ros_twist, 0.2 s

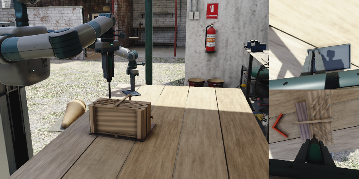R 527 -33 1042, 0 0 -100, -34 -94 0, 32. L 472 671 775, -1 0 -100, 56 -83 0, 7. Base. Camera 962 -1292 1329, -23 94 -26, 97 23 -2

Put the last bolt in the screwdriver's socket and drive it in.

right_twist: {linear: {x: 0.000, y: 0.000, z: 0.000}, angular: {x: 0.00, y: 0.00, z: 0.00}}
right_gripper: {position: 0.023}
left_twist: {linear: {x: 0.000, y: 0.000, z: 0.000}, angular: {x: 0.00, y: 0.00, z: 0.00}}
left_gripper: {position: 0.009}
cmd_vel: {linear: {x: 0.000, y: 0.000}, angular: {z: 0.00}}
